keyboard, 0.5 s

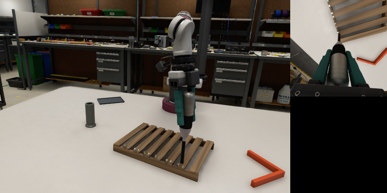R 124 240 546, 12 98 -15, 79 0 61, 36. Camera 428, 1 31 95, 100 -3 0

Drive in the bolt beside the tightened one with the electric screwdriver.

> a10 f1 w3 x10
